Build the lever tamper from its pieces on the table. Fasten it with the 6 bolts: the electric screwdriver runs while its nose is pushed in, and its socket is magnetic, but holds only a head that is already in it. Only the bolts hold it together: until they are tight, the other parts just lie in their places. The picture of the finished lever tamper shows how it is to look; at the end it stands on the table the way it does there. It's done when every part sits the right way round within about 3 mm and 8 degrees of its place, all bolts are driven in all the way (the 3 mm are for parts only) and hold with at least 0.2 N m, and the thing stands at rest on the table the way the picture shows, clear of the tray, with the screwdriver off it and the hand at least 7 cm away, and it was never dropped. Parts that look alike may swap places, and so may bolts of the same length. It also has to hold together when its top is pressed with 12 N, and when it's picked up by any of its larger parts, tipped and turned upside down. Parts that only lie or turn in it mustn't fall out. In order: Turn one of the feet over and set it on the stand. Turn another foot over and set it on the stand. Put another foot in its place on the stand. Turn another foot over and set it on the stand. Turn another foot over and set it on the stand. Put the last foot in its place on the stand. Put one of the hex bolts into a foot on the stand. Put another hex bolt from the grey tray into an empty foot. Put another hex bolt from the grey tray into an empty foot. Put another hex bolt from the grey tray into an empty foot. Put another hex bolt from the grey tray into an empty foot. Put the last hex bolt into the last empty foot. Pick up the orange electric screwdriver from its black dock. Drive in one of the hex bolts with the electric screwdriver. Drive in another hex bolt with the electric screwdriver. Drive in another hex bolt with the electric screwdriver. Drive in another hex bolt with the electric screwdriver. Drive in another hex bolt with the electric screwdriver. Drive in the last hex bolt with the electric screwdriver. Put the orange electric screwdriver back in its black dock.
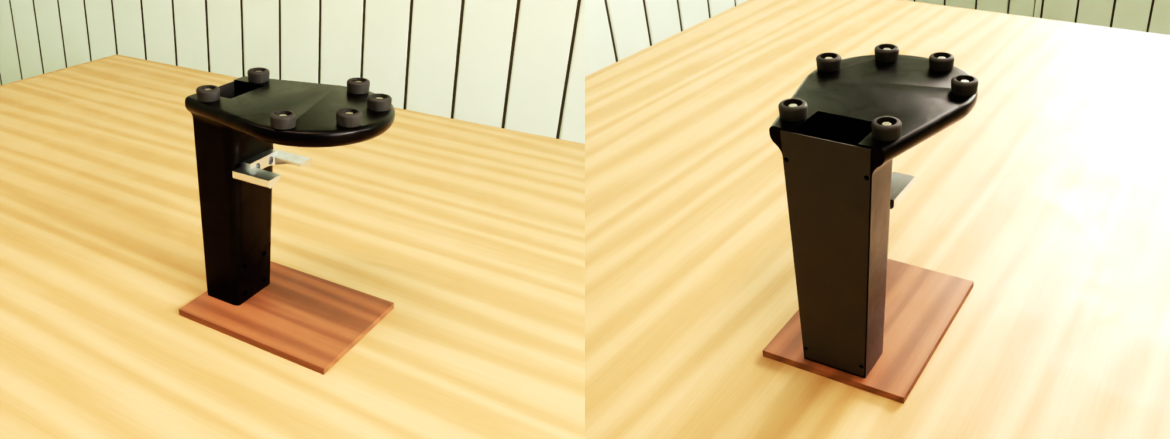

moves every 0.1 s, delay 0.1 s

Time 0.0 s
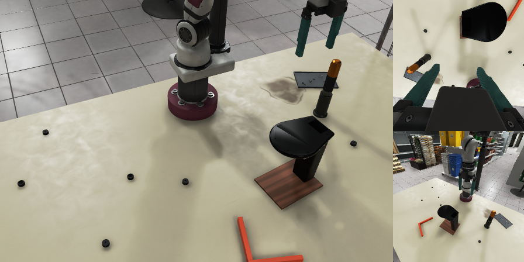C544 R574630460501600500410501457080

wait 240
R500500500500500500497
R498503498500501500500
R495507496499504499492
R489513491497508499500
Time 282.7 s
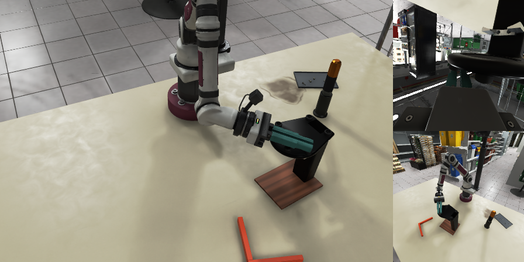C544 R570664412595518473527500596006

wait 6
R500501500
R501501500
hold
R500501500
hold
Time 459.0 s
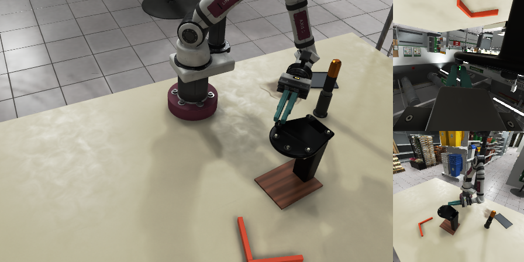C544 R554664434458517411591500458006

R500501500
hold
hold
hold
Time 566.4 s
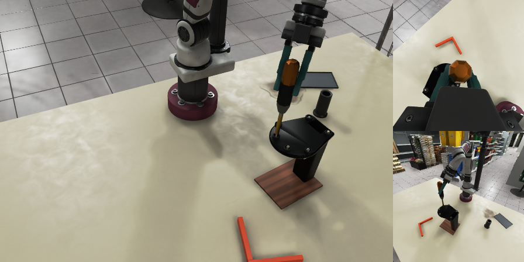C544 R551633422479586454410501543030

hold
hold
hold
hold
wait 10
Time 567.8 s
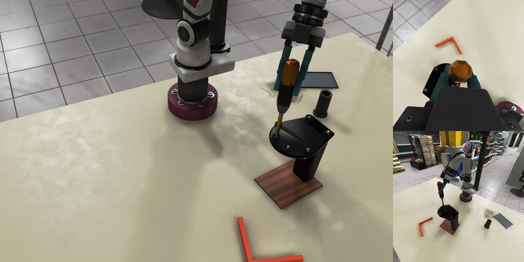C544 R551633422479586454410501543030

hold
R500500500
hold
R499500499
hold
R499499499
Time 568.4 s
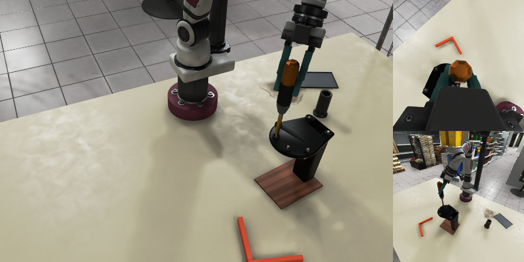C544 R550634422479586454410501543030

R499499499
R500500499
hold
R500500500
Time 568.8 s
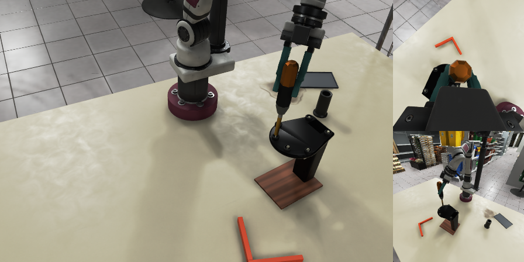C544 R550634421479586454410501543030

R500500500
R500500500
R500500500
R500500500
R500500500
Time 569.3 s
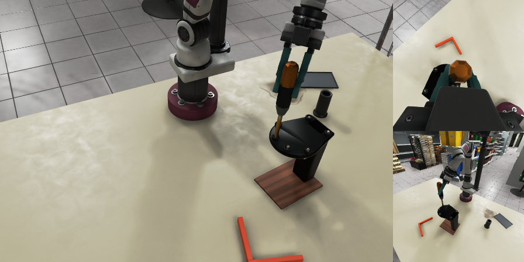C544 R550634421479586454410501543030

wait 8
R500500500
R500501499
R500502499
R500502500
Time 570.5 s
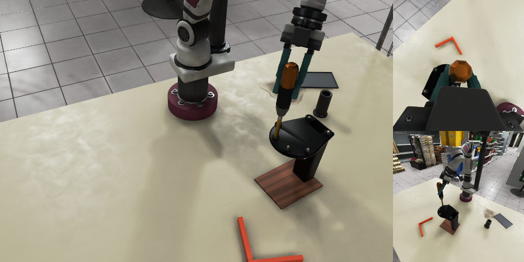C544 R550635421479586454410501543030

R500503500
R500503500
R500504500
R500504501
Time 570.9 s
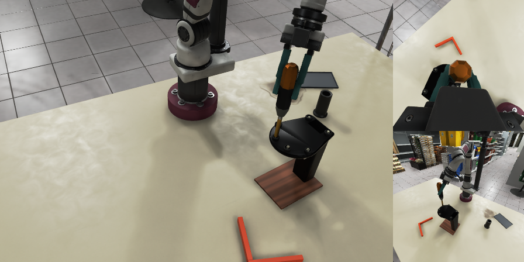C544 R550635421479586454410501543030

R500504501
R500505500
R500505500
hold
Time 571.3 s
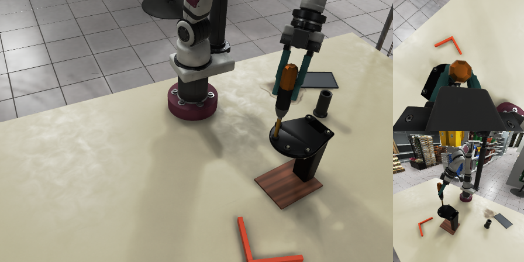C544 R550636422479586454410501543030

hold
hold
hold
hold
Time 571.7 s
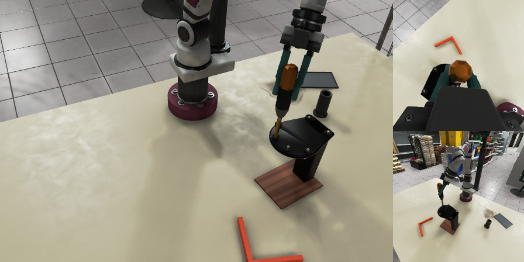C544 R550636422479586454410501543030

hold
hold
hold
hold
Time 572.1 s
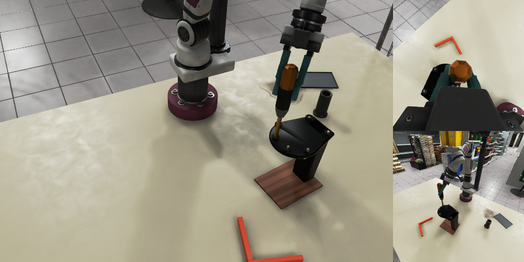C544 R550636422479586454410501543030

hold
hold
R500504499
hold
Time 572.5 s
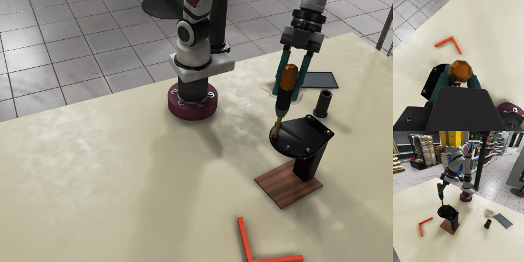C544 R550636422479586454410501543030

hold
hold
hold
R500504500
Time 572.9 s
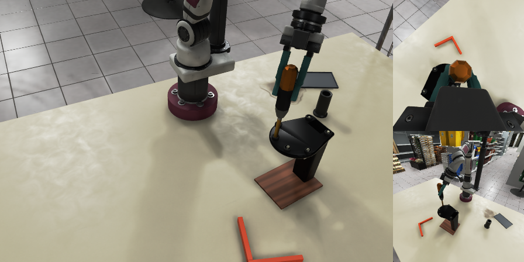C544 R550636421479586454410500543030

hold
hold
hold
R500504499
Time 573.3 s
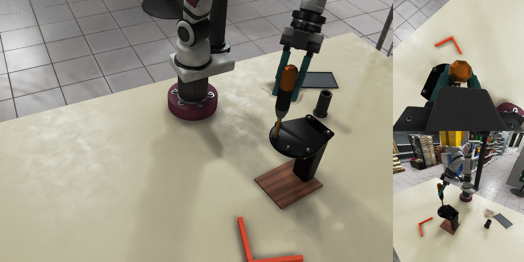C544 R550637422479586454410501543030

hold
hold
hold
hold
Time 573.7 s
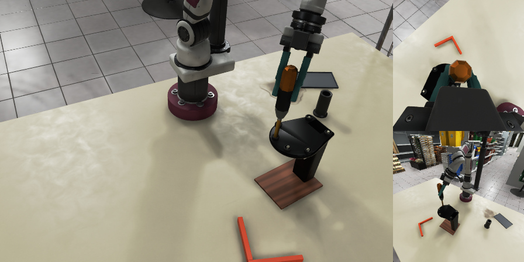C544 R550637421479586454410500543030

R500504499
hold
R500504500
hold
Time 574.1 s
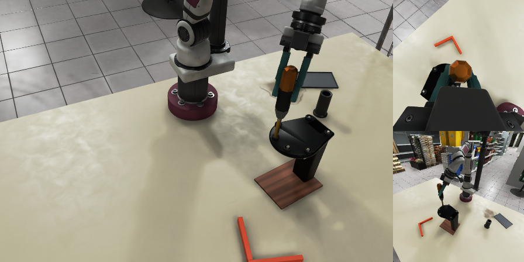C544 R550637421479586454410501543030

hold
hold
R500504499
hold
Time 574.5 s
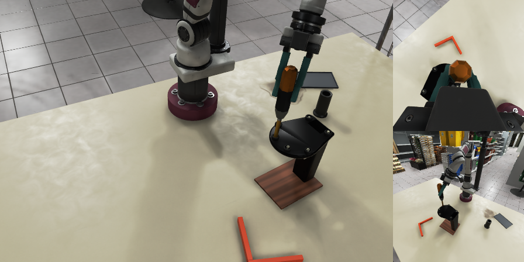C544 R550637421479586454409500542030

hold
R500504500
hold
hold
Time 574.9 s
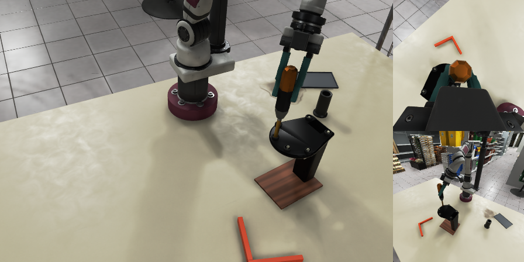C544 R550637422479586454410501543030

hold
hold
hold
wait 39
R500502499
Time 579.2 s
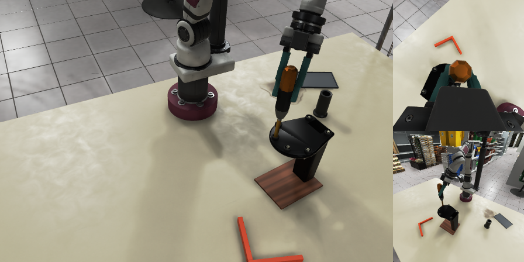C544 R550637422479586454410501543030

R499497499
R499493500
R499490500
R501486498500498500500
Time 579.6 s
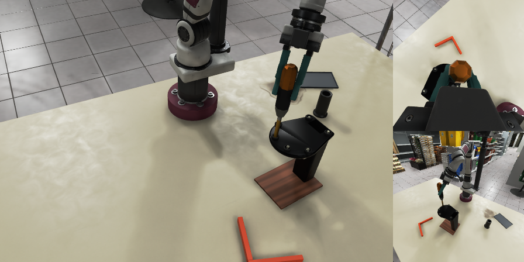C544 R550634421479586454410501543030

R504486495500494500500
R507489490499489500500
R510493486499484500500
R511496485500482500500
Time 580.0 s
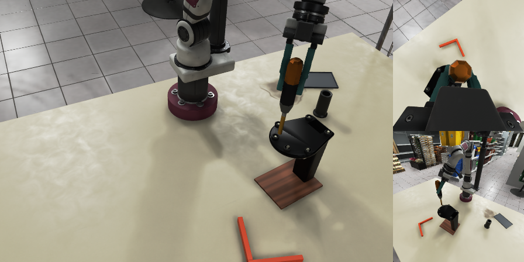C544 R553630417486586451404501528030

R511497486500481500500
R509497489499483500500
R506497492499488500500
R504498495500493500500
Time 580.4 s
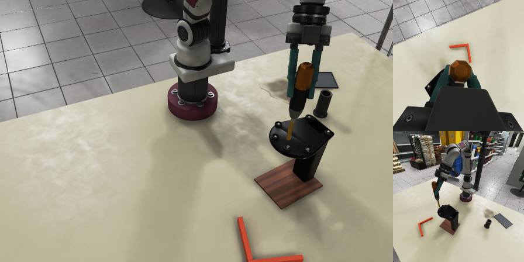C544 R557629413498586449400501505030

hold
hold
hold
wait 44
R502501500500500501500
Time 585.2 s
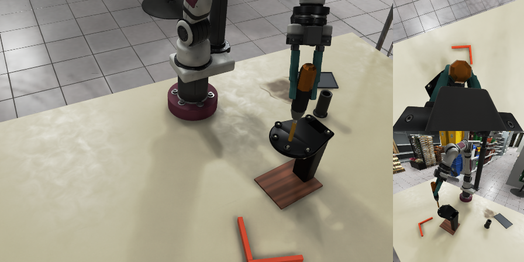C544 R557629412499586449400501503030

R504504500500500503500
R505506501500500505500
R505506501499499505500
R504506500
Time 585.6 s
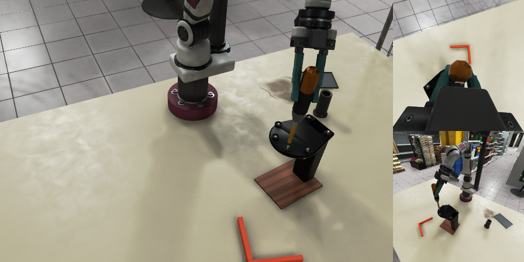C544 R559632412494586449400494503030

R502505500500500501500
R501503500
R500502500
hold
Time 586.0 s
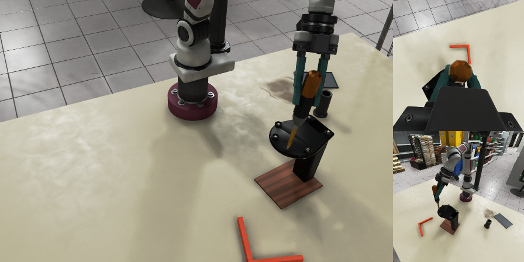C544 R560634412493586449400493503030

hold
R500500500
hold
R500500500
R500500500
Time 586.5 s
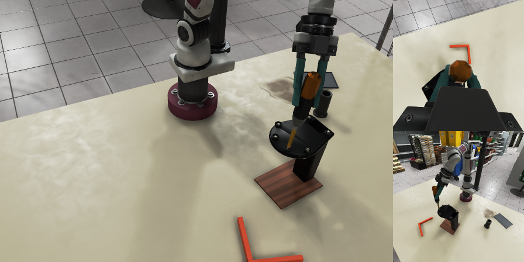C544 R560634412493586449400494503030

R500501500
hold
hold
hold
hold
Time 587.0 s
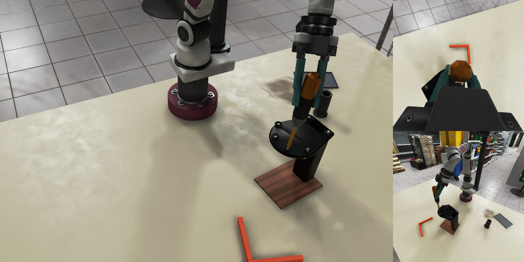C544 R559634412493586449400493503030

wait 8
R500500500500502500500
R500500501500504500500
R500500500500506500500
R499499500499508500500
R499499500499509500500
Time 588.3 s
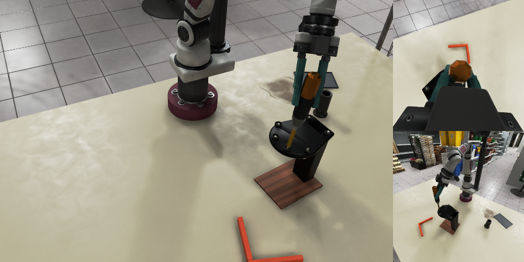C544 R559635412489586449401493510030

R499499500499509500500
R500499500499509500500
R500499500499510500500
R500499500499510500500
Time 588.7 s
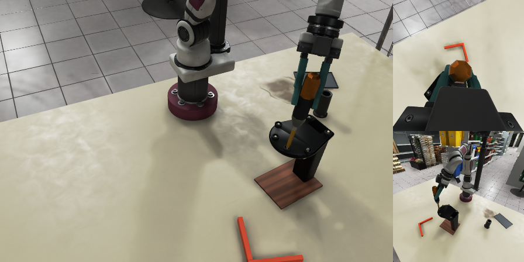C544 R559634412482585450403493524030

R499500500499510500500
R499499500499509499500
R500499500499508500500
R500499500499506500500
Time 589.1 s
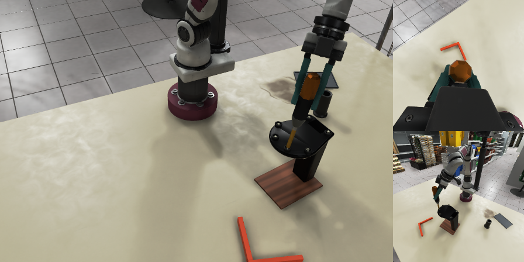C544 R559634412476584452407494537030

R500500500500505500500
R500500500500503500500
hold
hold
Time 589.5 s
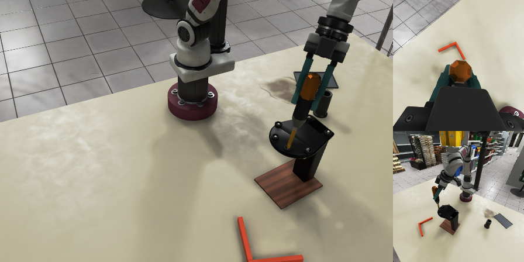C544 R559635412472584454410494543030

hold
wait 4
R499499501
R498499501500500498500
R496500501500500496500
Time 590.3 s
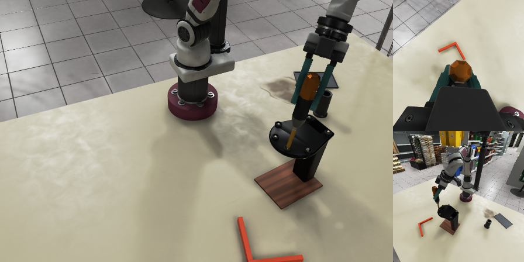C544 R558635412474585454410495543030

R495500500501500496500
R495500500501500497500
R497501500500500498500
R498502500
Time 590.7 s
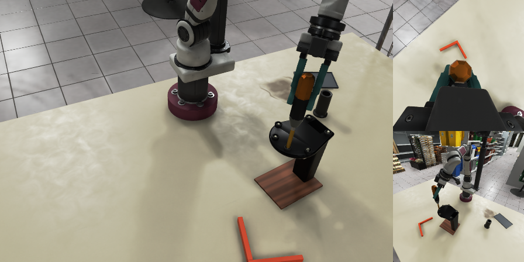C544 R557635412478586454410500543030

R499502500500500499500
R499503500
R500503500
R500504500
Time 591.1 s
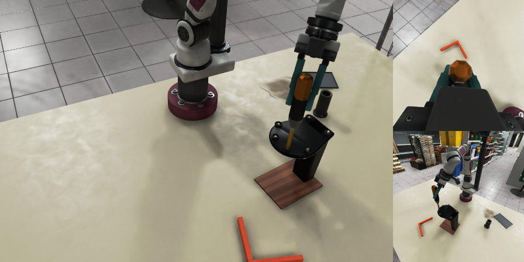C544 R556635412479586454410501543030

R500505500
R500505500
hold
hold
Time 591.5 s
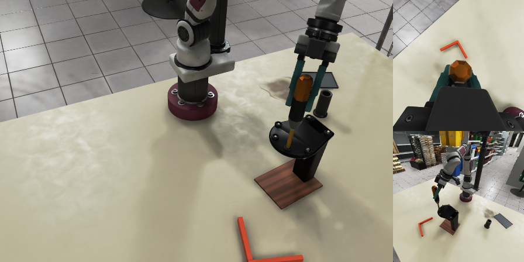C544 R556636412479586454410501543030

hold
hold
hold
hold
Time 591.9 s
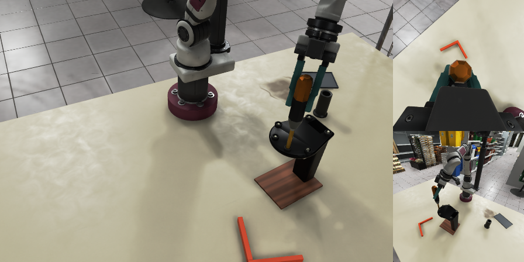C544 R556636412479586454410501543030

hold
hold
hold
R500504499
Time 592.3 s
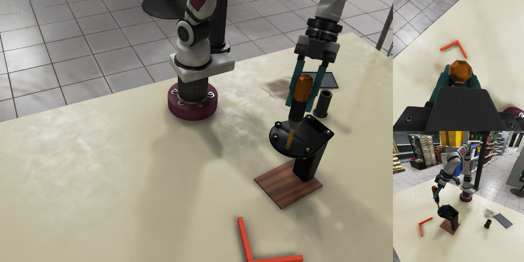C544 R556636412479586454410501543030

hold
hold
hold
hold
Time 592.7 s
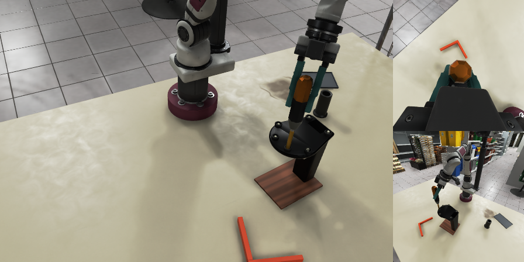C544 R556636412479586454410500543030

hold
R501504500
hold
hold
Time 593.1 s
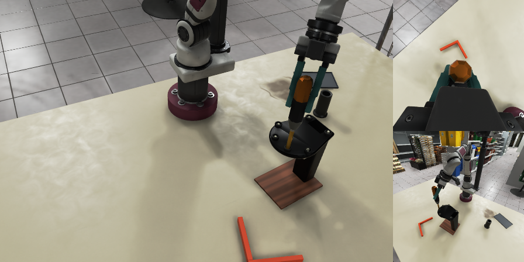C544 R556637412478586454410500543030

hold
hold
R500504499
R500504500
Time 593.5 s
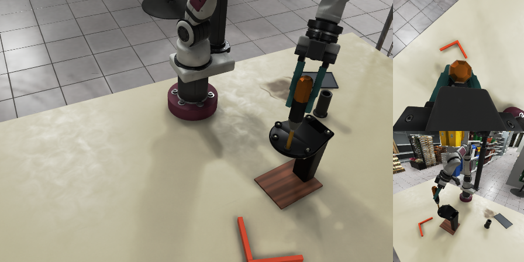C544 R556637412478586454410500543030

hold
hold
R501504500
hold
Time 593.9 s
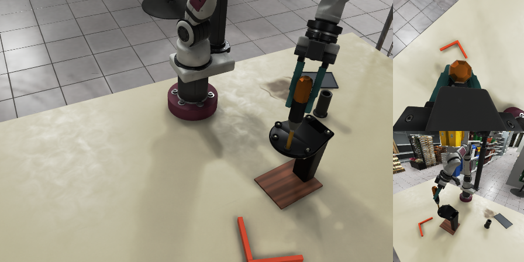C544 R556637412478586454410500543030

R500505499
hold
hold
R500505500
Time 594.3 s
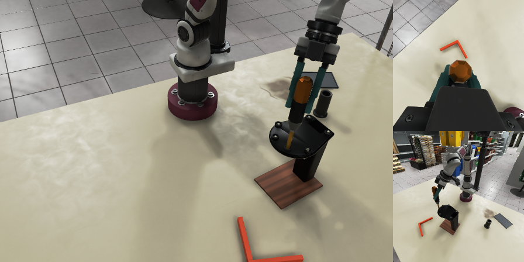C544 R556637412478586454410500543030

hold
hold
hold
hold
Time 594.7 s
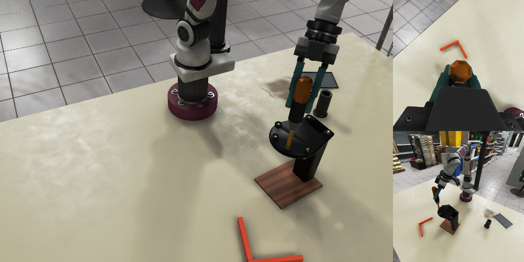C544 R556637412479586454410501543030

hold
hold
hold
hold
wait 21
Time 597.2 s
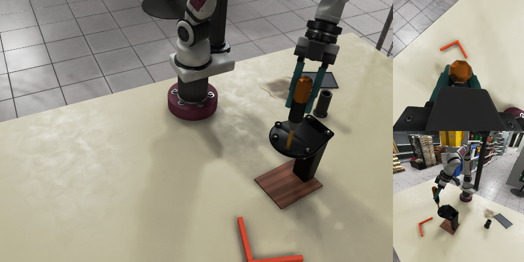C544 R556637412479586454410501543030

hold
hold
hold
hold
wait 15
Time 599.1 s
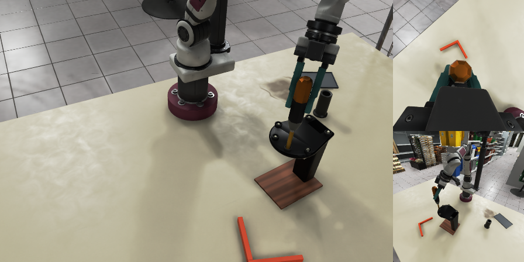C544 R556637412479586454410501543030

hold
R500504500
R500500500
R500495500
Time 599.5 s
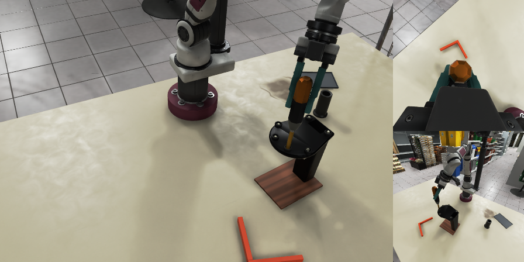C544 R556637412479586454410501543030

R500491499
R501488499
R505485499500496500500
R509487499500491500500
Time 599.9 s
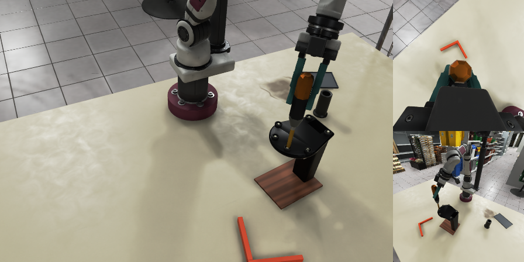C544 R557633412479586454409500542030

R514491497499486500500
R518495496499483500500
R520497497500481500500
R519497498500482499500
